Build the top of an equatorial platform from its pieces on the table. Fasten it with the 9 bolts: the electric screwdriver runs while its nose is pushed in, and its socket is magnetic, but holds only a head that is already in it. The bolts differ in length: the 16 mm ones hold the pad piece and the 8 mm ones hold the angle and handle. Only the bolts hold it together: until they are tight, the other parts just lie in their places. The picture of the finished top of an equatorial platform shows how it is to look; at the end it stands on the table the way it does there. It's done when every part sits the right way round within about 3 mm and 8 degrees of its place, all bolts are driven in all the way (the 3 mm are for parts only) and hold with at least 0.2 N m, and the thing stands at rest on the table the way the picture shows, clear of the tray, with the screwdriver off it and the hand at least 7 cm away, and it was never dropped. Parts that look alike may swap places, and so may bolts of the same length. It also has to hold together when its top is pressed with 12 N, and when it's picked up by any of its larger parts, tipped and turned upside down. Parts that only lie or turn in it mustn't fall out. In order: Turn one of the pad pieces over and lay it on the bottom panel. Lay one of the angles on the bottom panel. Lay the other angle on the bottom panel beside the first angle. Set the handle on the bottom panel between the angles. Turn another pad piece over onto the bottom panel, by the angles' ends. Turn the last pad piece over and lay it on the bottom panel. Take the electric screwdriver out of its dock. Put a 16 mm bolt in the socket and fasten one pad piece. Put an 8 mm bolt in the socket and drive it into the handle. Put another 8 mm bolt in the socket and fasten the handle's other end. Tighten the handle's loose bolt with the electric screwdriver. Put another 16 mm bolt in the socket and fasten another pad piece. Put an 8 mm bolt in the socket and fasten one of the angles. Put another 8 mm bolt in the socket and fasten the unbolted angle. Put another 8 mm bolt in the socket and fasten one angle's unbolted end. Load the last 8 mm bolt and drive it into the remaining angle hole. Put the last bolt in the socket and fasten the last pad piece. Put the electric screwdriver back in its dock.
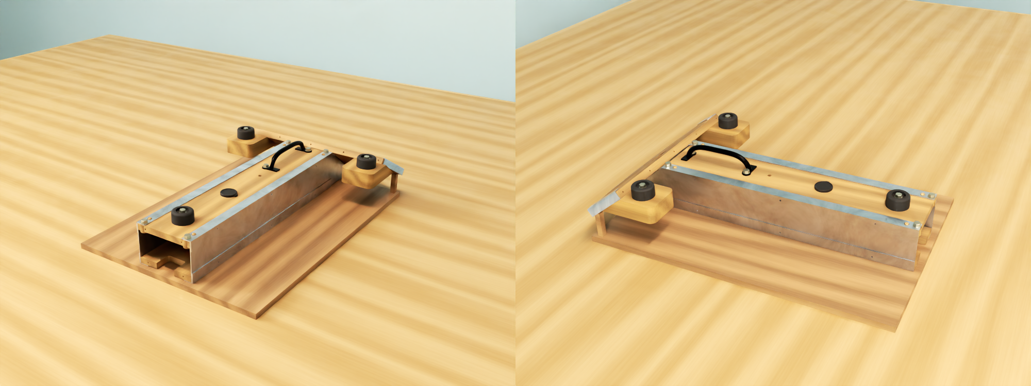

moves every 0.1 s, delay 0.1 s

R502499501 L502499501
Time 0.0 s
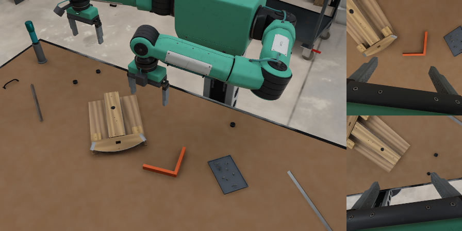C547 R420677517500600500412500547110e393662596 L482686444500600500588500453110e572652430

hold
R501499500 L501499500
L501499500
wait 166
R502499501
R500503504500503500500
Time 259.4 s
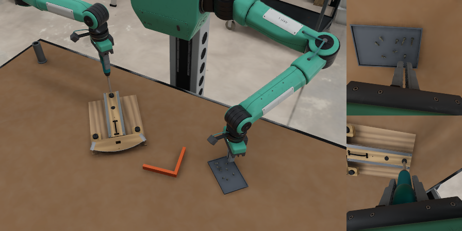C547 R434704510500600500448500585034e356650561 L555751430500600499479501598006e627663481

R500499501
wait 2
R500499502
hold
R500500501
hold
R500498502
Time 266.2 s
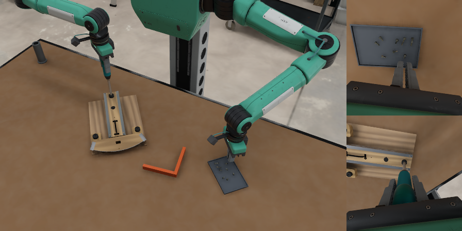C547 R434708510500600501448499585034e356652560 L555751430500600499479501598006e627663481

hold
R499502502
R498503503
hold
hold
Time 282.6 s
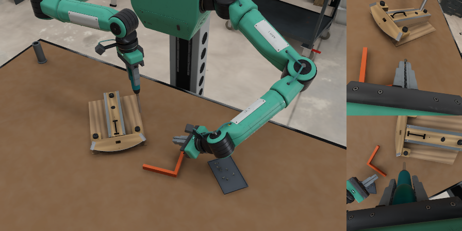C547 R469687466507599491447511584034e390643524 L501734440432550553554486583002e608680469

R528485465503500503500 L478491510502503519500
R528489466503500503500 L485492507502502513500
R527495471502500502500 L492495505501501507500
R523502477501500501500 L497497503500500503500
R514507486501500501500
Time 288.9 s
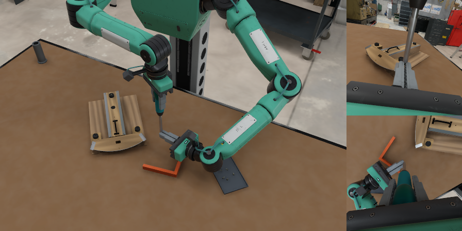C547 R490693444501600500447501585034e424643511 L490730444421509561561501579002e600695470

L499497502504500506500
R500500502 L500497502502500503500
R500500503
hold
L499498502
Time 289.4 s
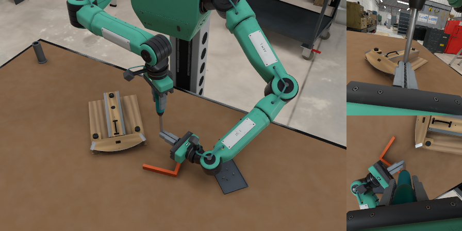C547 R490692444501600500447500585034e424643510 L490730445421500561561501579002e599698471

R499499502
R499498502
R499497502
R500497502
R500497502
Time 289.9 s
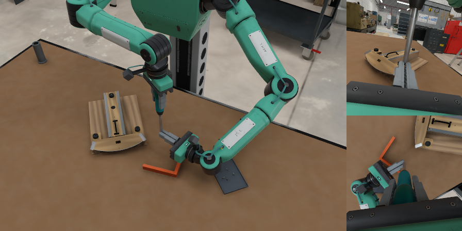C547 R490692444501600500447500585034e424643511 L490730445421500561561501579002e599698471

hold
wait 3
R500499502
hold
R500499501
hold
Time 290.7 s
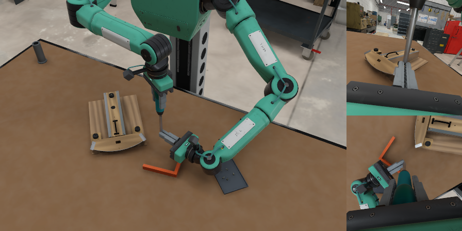C547 R490692444501600500447500585034e424643511 L490730445421500561561501579002e599698471

hold
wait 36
L500498501500500500514
L500499501500500500510
hold
L499499502
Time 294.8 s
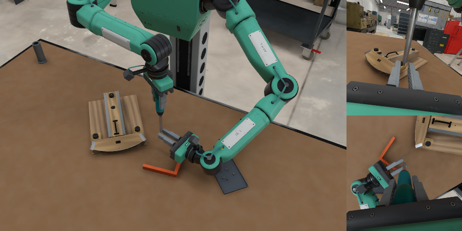C547 R490692444501600500447500585034e424643510 L490730445421500561561501579013e599698471

hold
R499494503 L502499500
R498487503 L505499498
R490483507 L507498494
R479483515 L509498489
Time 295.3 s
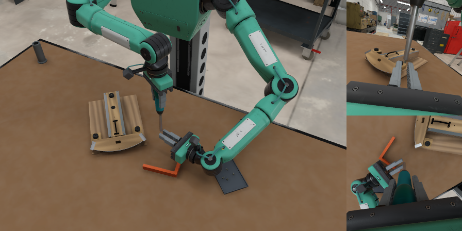C547 R490690444501600500447500585034e424642511 L491730444421500561561501579012e599698471

R467489522 L511499484500500497500
R459496525 L513499481502500493496
R456502527501500500500 L516500480504499487500
R456505529 L518502481506499481500
R456507530 L521503483507497475500e504476491
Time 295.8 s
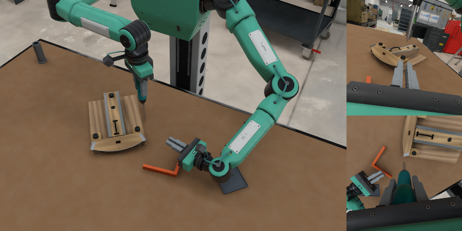C547 R472687455501600500447501585034e403640518 L498730435421506561560492579006e599695469

R455511530 L523503484509495470500
R457515529 L525503486509493468500
R461518526 L525504488509491468500
R468520521 L527505489508489468500
R476521515 L527505490507488469500
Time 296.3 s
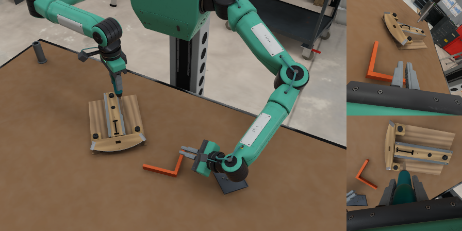C547 R450694469501600500447500585034e380645531 L510733426426538556536452580006e604682466

R485518510 L528505490507486470500
R493513506 L528504491506484471500
R497507504 L528504492505482471500
R499502503 L529504492504480472500
L529505493503479473500
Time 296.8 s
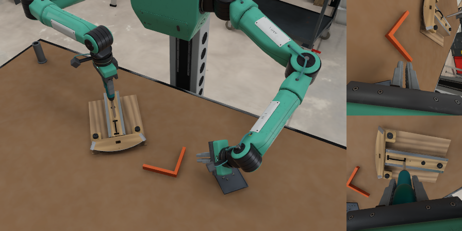C547 R442703473501600501447500585034e374650537 L525736420442568545482436574006e611671468

L529506495501478474500
L530507497500477474500
L529508498499475475500
L528510500498474477500
L528511501496474479500e509491506
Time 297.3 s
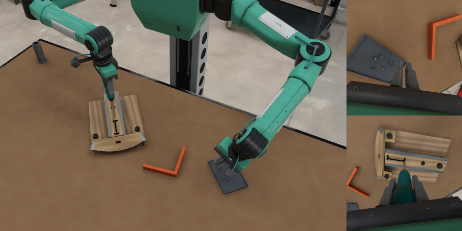C547 R442703474501600501447500585034e374650537 L541740417466590526427457552006e618664472

L526512504494474480500
L523512506493474482500
L518512509494477485500
L513512509494481488500
L507509507495486491500
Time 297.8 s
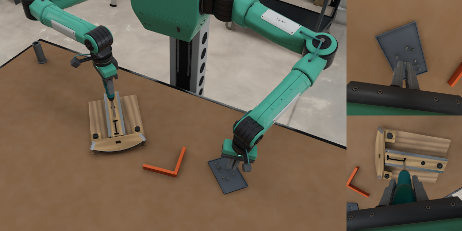C547 R442703474501600501447500585034e374651537 L555747418491599506401490513006e623661476

L504506505496490494500
L502503503498495497500
L501500502499498499500
hold
hold
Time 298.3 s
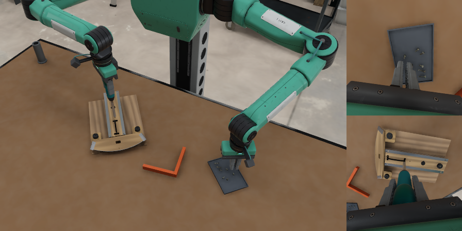C547 R442703473501600501447500585034e374651537 L557751420500600500400500497006e624661477

hold
hold
hold
hold
hold
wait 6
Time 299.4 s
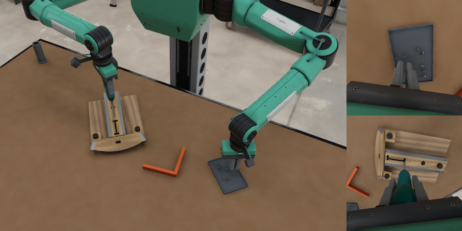C547 R442703473501600501447500585034e374651537 L557750420500600499400500497006e624661477

hold
hold
hold
hold
hold
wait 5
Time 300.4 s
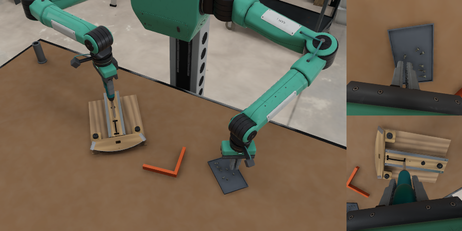C547 R442703473501600501447500585034e374651537 L557751420500600499400500497006e624661477

R500499502
R501501502
R501503502
R501504502
R500504502
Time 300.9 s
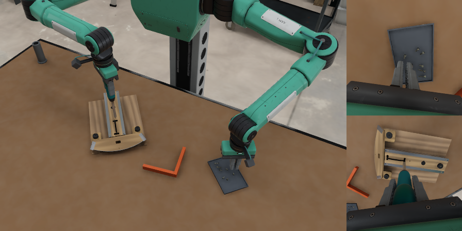C547 R443705474501600501447500585034e374651537 L557751420500600499400500497006e624661477

R500503502
R501503502
R501503502
R500502502
R500501502
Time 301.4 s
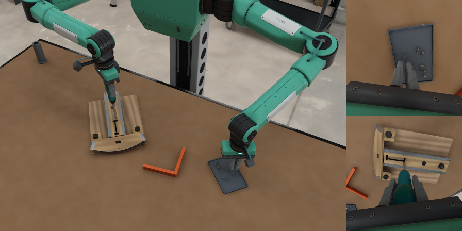C547 R443707474501600501447500585034e374653536 L557751420500600499400500497006e624661477

hold
R500499501
R499499501
R499500502
hold
R500499502
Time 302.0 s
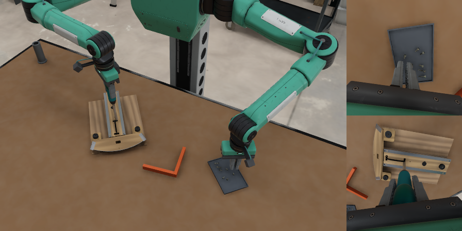C547 R443708474501600501447500585034e374653537 L557751420500600500400500497006e624661477

R500499501
R500500501
R500501501
R500501501
R500501502
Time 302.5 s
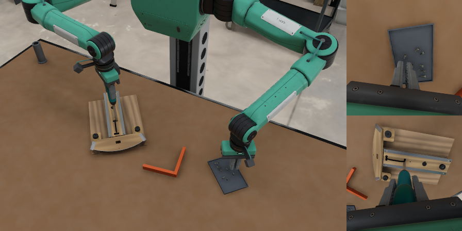C547 R443709474501600501447500585034e374654536 L557750420500600499400500497006e624661477

R500498502
hold
R499498501
hold
hold
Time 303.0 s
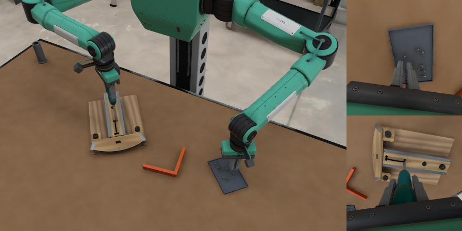C547 R443709474501600501447500585034e374654536 L557750420500600499400500497006e624661477

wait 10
R500499501
R500500502
R499502502
R499503502
R499504501
hold
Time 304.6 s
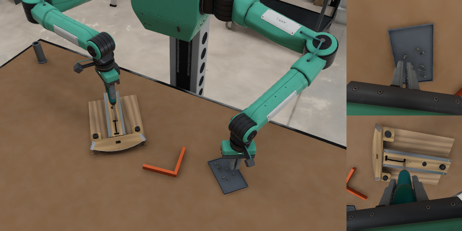C547 R443710474501600500447500585034e374654537 L557750420500600499400500497006e624661477

hold
hold
hold
hold
R499502502
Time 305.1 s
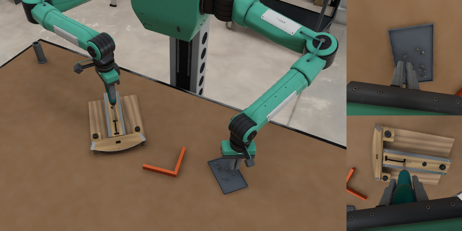C547 R443710474501600501447500585034e374654536 L557751420500600499400500497006e624661477

hold
hold
R498502501
R499502501
hold
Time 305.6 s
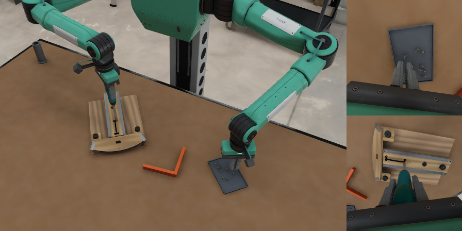C547 R443710474501600501447500585034e374654537 L557750420500600499400500497006e624661477

R500501501
R500499502
hold
hold
hold
hold
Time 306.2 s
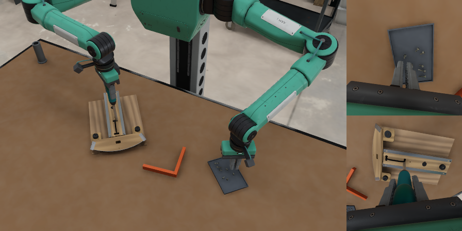C547 R443710474501600501447500585034e374654537 L557750420500600499400500497006e624661477

hold
hold
R499501501
R499502501
R499503501
R500503501
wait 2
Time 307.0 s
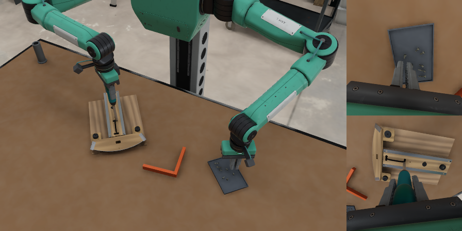C547 R443710474501600501447500585034e374654536 L557750420500600499400500497006e624661477

hold
R500502501
hold
R499502502
hold
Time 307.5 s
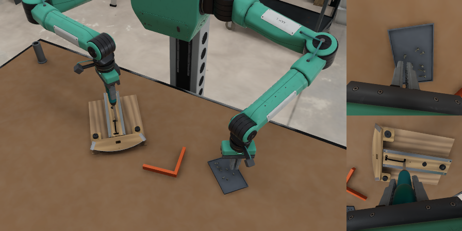C547 R443710474500600501447499585034e374654536 L557750420500600499400500497006e624661477

R498501501
hold
hold
R500502501
R500501501
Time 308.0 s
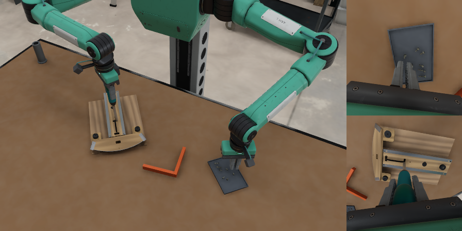C547 R443710474501600501447500585034e374655537 L557750420500600499400500497006e624661477

R500499501
R500498501
R500498501
hold
hold
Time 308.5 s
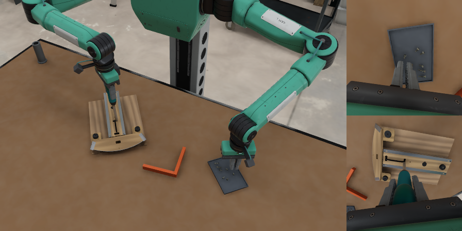C547 R443710474501600501447499585034e374654536 L557751420500600500400500497006e624661477

hold
hold
hold
R499497502
R497497506495500498500
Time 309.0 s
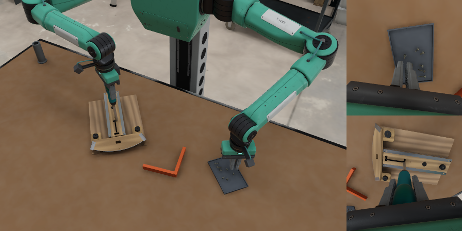C547 R443710474501600501447499585034e374654536 L557750420500600499400500497006e624661477

R495497512490500496500
R492498516486500495500
R491499519484500493500
R492500519484500493500
R493501517486500494500
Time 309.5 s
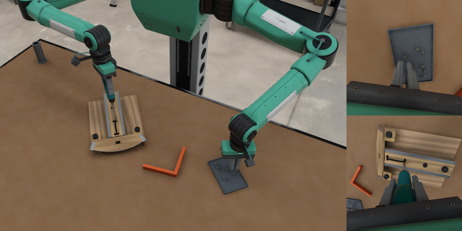C547 R440710480508598482448519583034e364657548 L557750420500600499400500497006e624661477

R496500512492499496500
R498496507
R499493504499500500500
R499491505
R498492505500500500500
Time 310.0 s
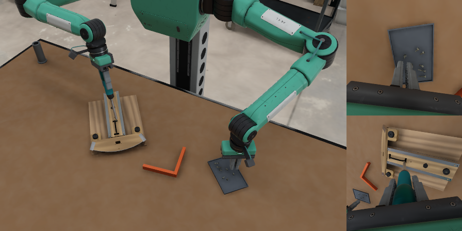C547 R438709485514594469449534579034e357660559 L557751420500600500400500497006e624661477

hold
R499498501
hold
hold
hold
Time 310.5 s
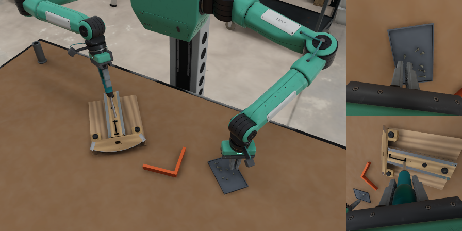C547 R438708486514594469449533579034e357659559 L557751420500600500400500497006e624661477

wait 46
L500499501
L500501501
L500504501
L500505501500501500500
L500504501
L500503501
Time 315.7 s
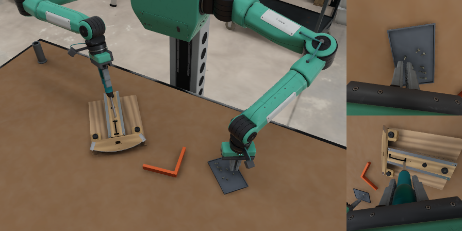C547 R438708486514594469449533579034e357659559 L557752420500600500400500498006e623662477

L500503502
L500504502
L500504501
L500504501
L500503501
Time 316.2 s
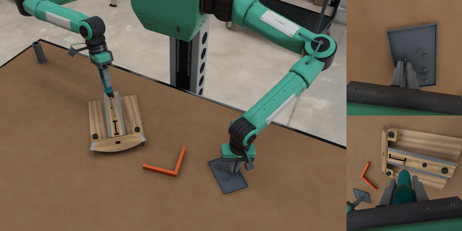C547 R438708486514594469449533579034e357659559 L557755420500600500400500498006e623662476

L500502501
L500502501
hold
L499501501
L499501501
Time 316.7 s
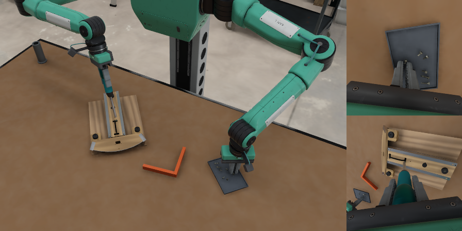C547 R438708486514594469449533579034e357659559 L557757420500600500400500498006e622663476

L500501501
L500499501
hold
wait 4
L500499501500500500497
hold
